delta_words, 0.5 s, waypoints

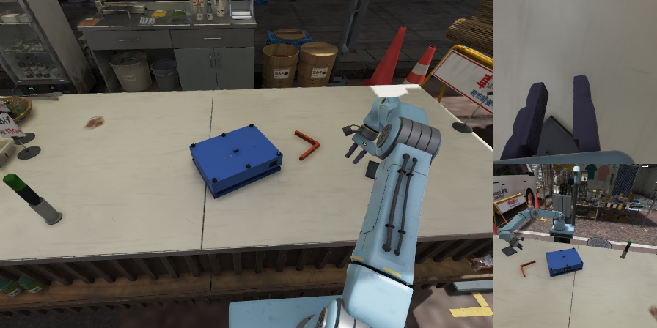R 387 613 637, -41 88 -22, -45 1 89, 26. Base. Camera 701, 0 72 70, 100 0 0

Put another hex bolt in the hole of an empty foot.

R right 187 down 40 near 12 tipaway 14 ccw 3 tipright 24 B500500500
